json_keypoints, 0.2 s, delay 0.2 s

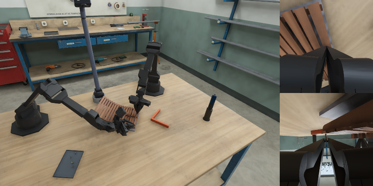R 420 84 54, 1 92 -38, -100 1 -1, 6. L 324 168 48, 14 -22 -97, 85 53 0, 0. Camera 1048 -253 751, -72 43 -54, 49 87 4
{"right": {"points": [418.5, -27.1, 100.2, 433.4, 83.7, 54.5, 407.2, 84.0, 54.4]}, "left": {"points": [308.1, 194.5, 163.6, 332.9, 173.3, 47.7, 315.9, 162.7, 47.8]}}

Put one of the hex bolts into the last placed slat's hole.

{"right": {"points": [418.1, -27.3, 96.0, 429.8, 83.5, 50.1, 408.6, 83.7, 50.1]}, "left": {"points": [308.1, 194.4, 163.7, 332.9, 173.1, 47.8, 315.9, 162.5, 47.9]}}
